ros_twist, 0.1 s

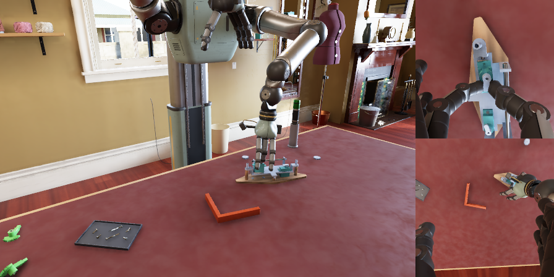R 453 -175 1240, 0 0 -100, 0 100 0, 126, tips 0 -75 145, 23 74 147, 0 74 147, -23 74 147. L 476 -35 842, 3 -15 -99, -80 59 -12, 2, tips 0 12 145, 23 -78 145, 0 -8 145, -23 -77 145. Base. Camera 1123 -669 1256, -79 50 -35, 54 84 -2

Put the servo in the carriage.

right_twist: {linear: {x: 0.000, y: 0.000, z: 0.000}, angular: {x: 0.00, y: 0.00, z: 0.00}}
right_gripper: {position: 0.126}
right_thumb: {thumb_x: 0.000, thumb_y: 0.000, thumb_z: 0.000}
right_index: {index_x: 0.000, index_y: 0.000, index_z: 0.000}
right_middle: {middle_x: 0.000, middle_y: 0.000, middle_z: 0.000}
right_ring: {ring_x: 0.000, ring_y: 0.000, ring_z: 0.000}
left_twist: {linear: {x: 0.000, y: 0.000, z: 0.000}, angular: {x: 0.00, y: 0.00, z: 0.00}}
left_gripper: {position: 0.000}
left_thumb: {thumb_x: 0.000, thumb_y: 0.000, thumb_z: 0.000}
left_index: {index_x: 0.000, index_y: 0.000, index_z: 0.000}
left_middle: {middle_x: 0.000, middle_y: 0.000, middle_z: 0.000}
left_ring: {ring_x: 0.000, ring_y: 0.000, ring_z: 0.000}
cmd_vel: {linear: {x: 0.000, y: 0.000}, angular: {z: 0.00}}
